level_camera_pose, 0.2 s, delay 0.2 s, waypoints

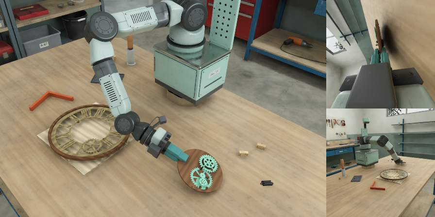R 80 732 667, 85 34 -41, -31 94 15, 8. Camera 791, 1 62 79, 100 -2 0
R520683417585534459469594515008

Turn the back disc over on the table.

R520683416584537460467593517000
